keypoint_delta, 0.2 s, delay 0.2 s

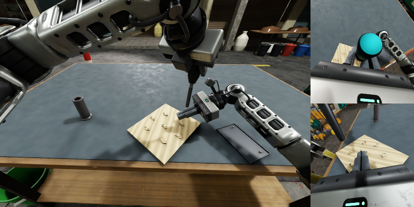R 97 310 331, -92 37 -15, -18 -5 98, 2. L 110 120 313, 43 71 56, 79 0 -61, 35. Base. Camera 380, 0 61 80, 100 0 0

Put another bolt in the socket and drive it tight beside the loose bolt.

R535497474476431541486433551 L509489520473500522527500480 B500500500
